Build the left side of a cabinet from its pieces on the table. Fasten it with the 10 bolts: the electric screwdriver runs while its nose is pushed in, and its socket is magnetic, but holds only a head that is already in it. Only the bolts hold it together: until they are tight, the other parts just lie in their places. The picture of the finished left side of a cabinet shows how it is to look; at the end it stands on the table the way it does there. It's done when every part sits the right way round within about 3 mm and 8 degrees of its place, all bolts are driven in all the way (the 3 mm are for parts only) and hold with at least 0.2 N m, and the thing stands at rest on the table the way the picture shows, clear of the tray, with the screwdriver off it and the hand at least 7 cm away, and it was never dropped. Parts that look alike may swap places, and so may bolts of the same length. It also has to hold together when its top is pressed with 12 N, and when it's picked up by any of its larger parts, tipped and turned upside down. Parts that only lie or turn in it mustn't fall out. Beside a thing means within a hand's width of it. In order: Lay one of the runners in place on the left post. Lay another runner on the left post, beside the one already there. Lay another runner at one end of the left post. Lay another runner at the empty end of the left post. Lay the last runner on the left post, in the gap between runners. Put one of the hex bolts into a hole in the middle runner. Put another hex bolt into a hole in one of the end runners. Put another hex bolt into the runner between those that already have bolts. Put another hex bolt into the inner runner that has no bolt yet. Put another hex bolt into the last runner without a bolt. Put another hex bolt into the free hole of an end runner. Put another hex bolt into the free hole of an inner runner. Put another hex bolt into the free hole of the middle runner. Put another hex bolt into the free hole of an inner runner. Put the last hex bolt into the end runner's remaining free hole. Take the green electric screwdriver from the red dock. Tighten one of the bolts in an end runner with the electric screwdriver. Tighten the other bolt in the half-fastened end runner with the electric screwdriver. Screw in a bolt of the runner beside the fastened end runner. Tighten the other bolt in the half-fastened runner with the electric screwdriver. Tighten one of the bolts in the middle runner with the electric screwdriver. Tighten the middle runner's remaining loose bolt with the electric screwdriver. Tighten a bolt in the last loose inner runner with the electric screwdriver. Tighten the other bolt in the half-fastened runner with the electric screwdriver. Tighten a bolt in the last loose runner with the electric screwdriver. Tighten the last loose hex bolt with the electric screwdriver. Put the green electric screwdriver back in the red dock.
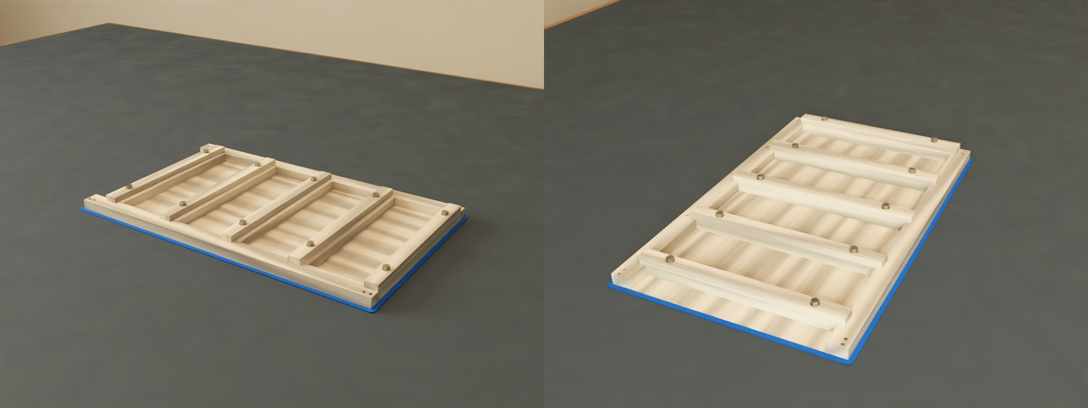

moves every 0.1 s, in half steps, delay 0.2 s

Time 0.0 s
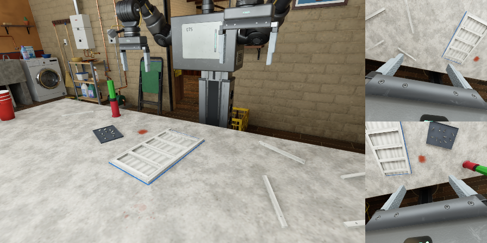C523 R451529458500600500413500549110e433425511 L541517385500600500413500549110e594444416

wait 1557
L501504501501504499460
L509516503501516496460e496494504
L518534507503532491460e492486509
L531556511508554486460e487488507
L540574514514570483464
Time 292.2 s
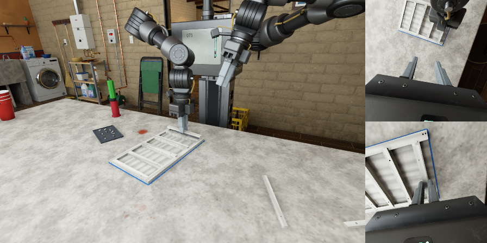C523 R498589431500600500560500580011e458487467 L531537409462592489547529583043e617475410

R496512504
R499506501
R500506500
hold
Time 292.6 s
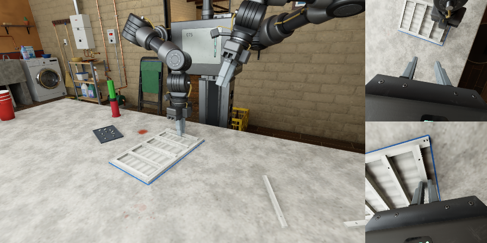C523 R495593433500600500560500580011e455491467 L531537409462592490547529583043e617475410

R497506500
hold
hold
R497504500501500501500
hold
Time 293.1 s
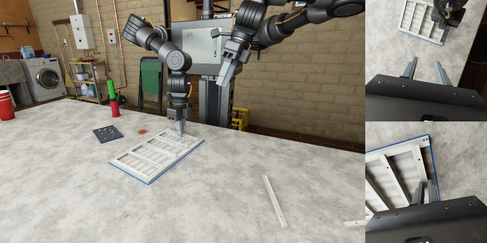C523 R496593433500600500560500580011e455491467 L531537409462592489547529583043e617475410

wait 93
R497502500500500500515
hold
hold
hold
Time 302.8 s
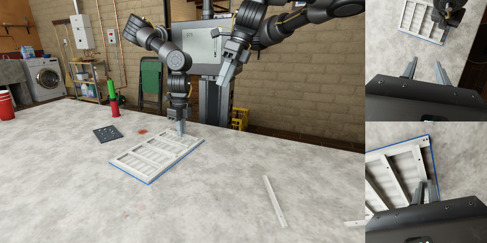C523 R496593433500600500560500580013e455491467 L531537409462592489547529583043e617475410

hold
R501492501
R499482501500502500500
R490468504497512500500
R480458511497526500518
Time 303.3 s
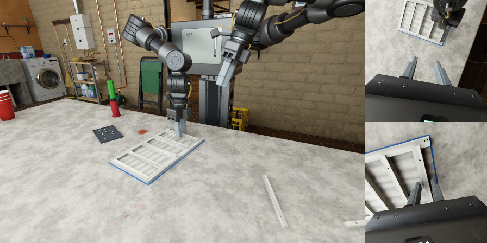C523 R495593433500600500560500580026e455491467 L531537409462592489547529583043e617475410

R463450520494548497500
R448448527493568496500
R435446531490582493500
R432448534491586492500
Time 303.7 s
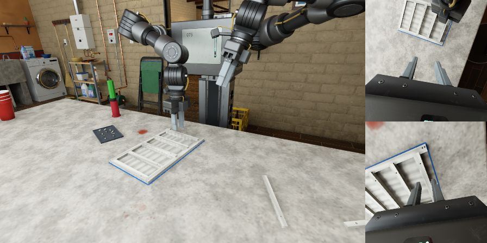C523 R492585435500600498573501568028e449486469 L531537409462592489547529583043e617475410

R431448536491588489500
R435450534493588487500
R432450534493588487500e417474561
R429448534493588484500
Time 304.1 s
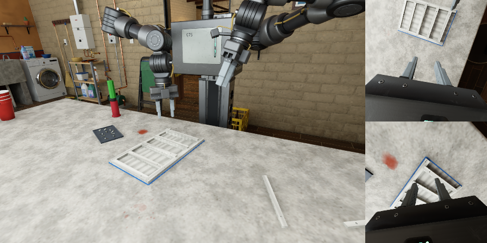C523 R478574442503599490599499517044e429482478 L531537409462592489547529583043e617475410

R428448536494588483500
R429446534494588480500
R429446532496588479500
R429444532494588477500e435476588 L500500500
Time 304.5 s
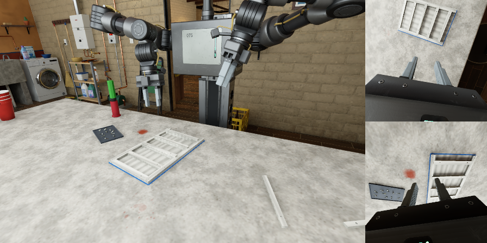C523 R465564449505598482590487458044e412477492 L531537409462592489547529583043e617475410

R432446531496586476500
R434448533496586473500
R434450536497586472500
R432450534497584469500
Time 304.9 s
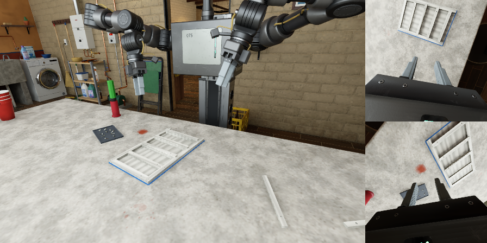C523 R451553456507596474546473416044e399473509 L531537409462592490547529583043e617475410

R432452534497582469500e460494601
R438454531498576470500
R452462526500560475500
R468472516500540483500
